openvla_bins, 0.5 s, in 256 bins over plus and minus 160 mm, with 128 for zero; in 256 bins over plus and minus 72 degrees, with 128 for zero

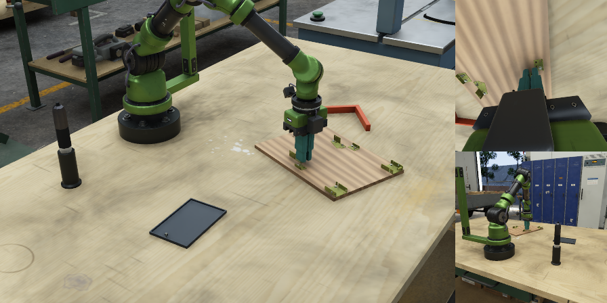R 184 8 1454, 2 88 48, -84 27 -47, 6. Camera 1503, -2 -88 -48

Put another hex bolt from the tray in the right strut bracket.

128 132 130 128 128 128 0
